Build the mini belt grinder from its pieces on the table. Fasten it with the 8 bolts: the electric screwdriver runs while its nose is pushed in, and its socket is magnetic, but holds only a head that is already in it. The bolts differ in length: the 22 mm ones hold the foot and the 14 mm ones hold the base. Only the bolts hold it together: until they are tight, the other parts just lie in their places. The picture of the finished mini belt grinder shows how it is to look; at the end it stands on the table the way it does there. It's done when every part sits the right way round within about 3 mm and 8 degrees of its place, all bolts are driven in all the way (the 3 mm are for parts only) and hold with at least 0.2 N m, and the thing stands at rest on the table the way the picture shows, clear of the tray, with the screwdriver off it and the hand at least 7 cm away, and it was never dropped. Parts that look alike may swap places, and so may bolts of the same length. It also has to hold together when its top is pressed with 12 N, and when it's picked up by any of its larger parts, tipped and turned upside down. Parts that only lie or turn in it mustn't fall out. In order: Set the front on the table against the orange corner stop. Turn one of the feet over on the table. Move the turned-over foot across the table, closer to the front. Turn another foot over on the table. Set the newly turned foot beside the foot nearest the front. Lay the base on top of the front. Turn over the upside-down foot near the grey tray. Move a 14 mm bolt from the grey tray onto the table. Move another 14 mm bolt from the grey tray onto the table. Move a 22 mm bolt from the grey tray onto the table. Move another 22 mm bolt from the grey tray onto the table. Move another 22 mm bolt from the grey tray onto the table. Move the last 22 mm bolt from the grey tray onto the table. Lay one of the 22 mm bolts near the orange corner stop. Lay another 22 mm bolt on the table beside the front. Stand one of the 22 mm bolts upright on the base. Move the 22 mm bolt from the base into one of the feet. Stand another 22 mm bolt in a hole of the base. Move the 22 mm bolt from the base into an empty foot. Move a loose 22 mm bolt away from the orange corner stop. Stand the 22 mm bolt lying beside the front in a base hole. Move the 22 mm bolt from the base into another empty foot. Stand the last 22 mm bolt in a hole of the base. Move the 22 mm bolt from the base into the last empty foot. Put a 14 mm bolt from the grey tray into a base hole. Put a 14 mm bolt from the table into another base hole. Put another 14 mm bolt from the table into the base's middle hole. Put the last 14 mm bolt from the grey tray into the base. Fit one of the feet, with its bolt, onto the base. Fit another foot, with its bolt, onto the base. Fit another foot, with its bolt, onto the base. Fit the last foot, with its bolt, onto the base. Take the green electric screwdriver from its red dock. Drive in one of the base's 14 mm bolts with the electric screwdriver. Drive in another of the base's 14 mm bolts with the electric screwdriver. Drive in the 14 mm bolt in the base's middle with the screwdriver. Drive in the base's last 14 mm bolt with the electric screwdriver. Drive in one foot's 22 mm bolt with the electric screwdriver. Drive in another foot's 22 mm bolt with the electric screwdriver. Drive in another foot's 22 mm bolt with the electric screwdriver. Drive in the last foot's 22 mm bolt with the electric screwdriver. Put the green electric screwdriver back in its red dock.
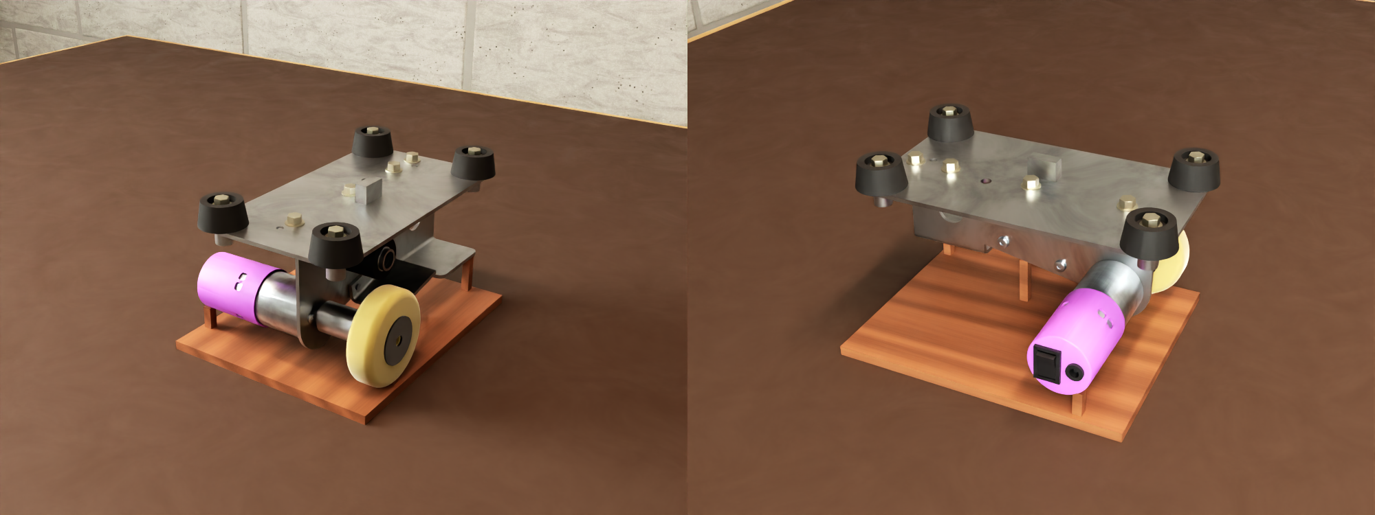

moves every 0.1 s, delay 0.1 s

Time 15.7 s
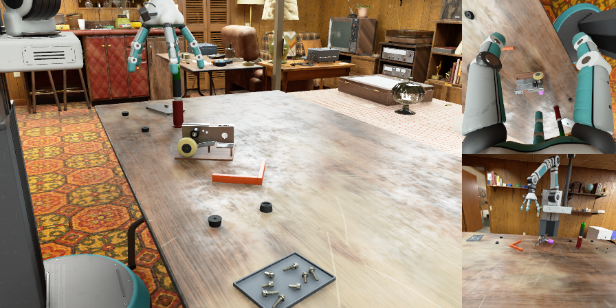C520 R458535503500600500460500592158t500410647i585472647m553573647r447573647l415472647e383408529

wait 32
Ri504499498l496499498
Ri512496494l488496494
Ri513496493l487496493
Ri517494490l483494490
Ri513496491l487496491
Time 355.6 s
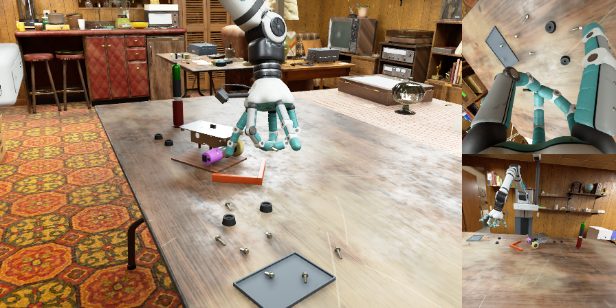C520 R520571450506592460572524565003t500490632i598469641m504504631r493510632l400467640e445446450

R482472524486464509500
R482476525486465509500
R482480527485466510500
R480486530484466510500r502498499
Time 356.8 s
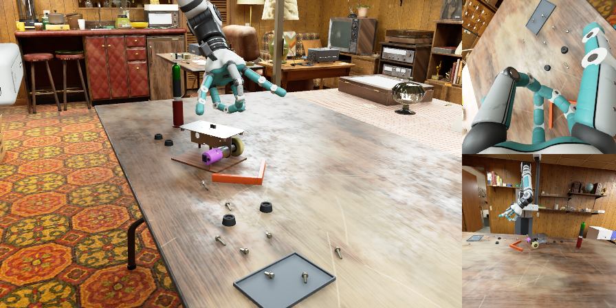C520 R504557473534574442477566572001t500491632i598469641m504504632r493509632l400467640e427435468

Rr502498499
hold
hold
Rm498499499
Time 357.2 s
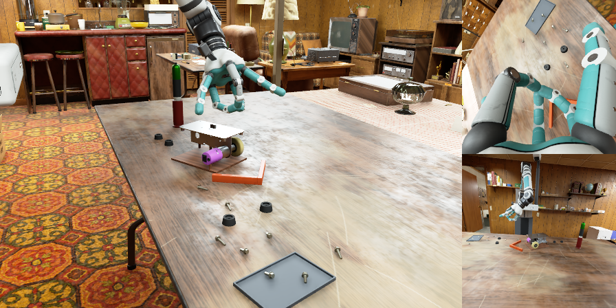C520 R504556473534574442478566572001t500491632i598469641m504504632r493508633l400467640e427435468

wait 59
R499500499i501499499l497500498
R497504500503500502500t500499499i505498497m501502500r500500499l494498495
R495510503506501505500t500494500i511496492m504507500r498504499l493498495
R492517506509501508500t500491501i514496490m506510501r496506500l488496490
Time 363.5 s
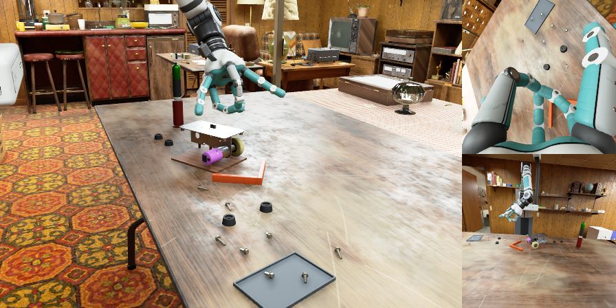C520 R503557473533576443477565573001t500491632i599468640m504504632r493508633l399467639e427435468

R489524509512501510500i510497492m506509501l490497492
R486531511516501512500i506498495m504506501
R483535513519501512500t500499500l496499496
R480537513520502511500l498499498
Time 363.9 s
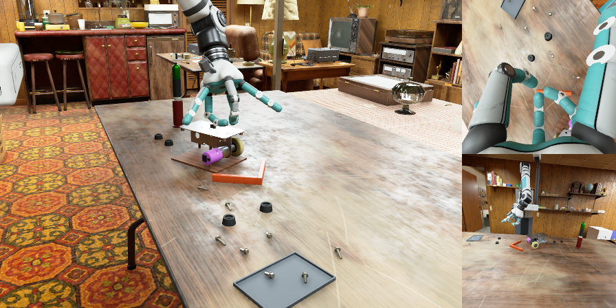C520 R499568478520588457470548583019t500482633i612464630m510513632r490514632l389464631e430437466

R479537514519502510500
R479538515518502508500
R480538515517502507500
R483535512514502505500
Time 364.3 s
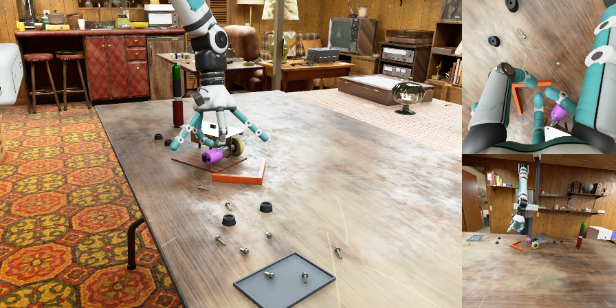C520 R490585485506598481467519593020t500482633i613463629m511515633r489514633l387463629e435441465

R487528509511502503500
R491520504508501501500
R494512501505501500500
R497505500
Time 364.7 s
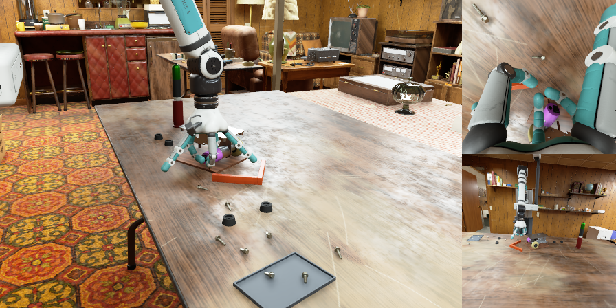C520 R484597490500600496469504595020t500482633i613463629m511515633r489514633l387463629e439447466

R499501499501500500500
hold
R499499499
hold
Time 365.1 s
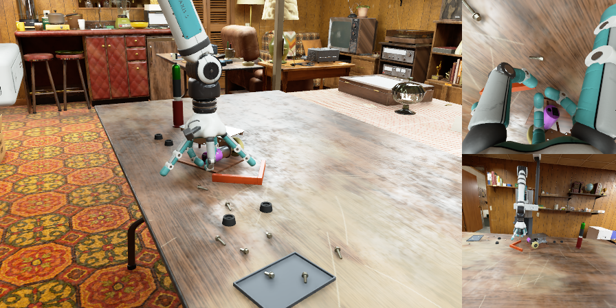C520 R483599490500600499470501595020t500482633i613463629m511515633r489514633l387463629e440447466

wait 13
R498502496501501500500
R496505493501502500500
R492508488500503500500
R490510484500504500500
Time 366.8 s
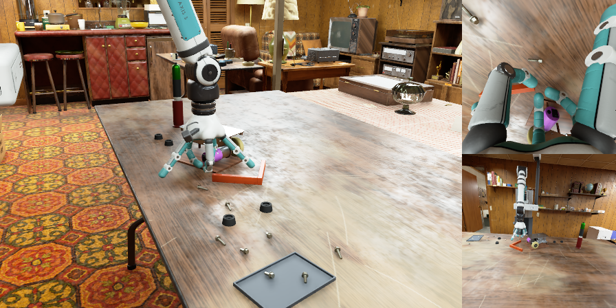C520 R483600489500600500471500596020t500482633i613463629m511515633r489514633l387463629e440448465

R488513483500505500500
R489514485500505500500
R492514490500503500500
R497512496
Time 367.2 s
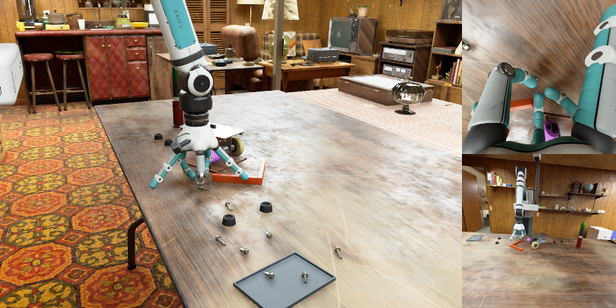C520 R478606483500600500477500597020t500482633i613463629m511515633r489514633l387463629e442450464

R499509499
R500505500
R499502499
hold
